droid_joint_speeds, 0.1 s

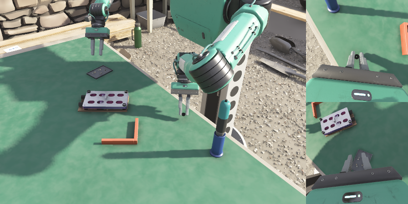R joints 52 87 -71 128 -97 40 -5, 464 -323 879, 38 46 -80, 72 -70 -6, 30. L joints 85 25 -130 139 49 -102 -7, 343 205 794, 36 44 -82, 77 -64 -1, 15. Torso joints 602. Base. Camera 975 886 1527, -46 -66 -59, -82 57 0

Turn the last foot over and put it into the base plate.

[-0.01, -0.40, 0.10, 0.06, -0.23, 0.04, 1.47, 0.73, 0.39, 0.55, 0.42, 0.24, 0.40, 0.39, -0.24, 0.91, -0.001, 0.000, 0.000, 0.00]
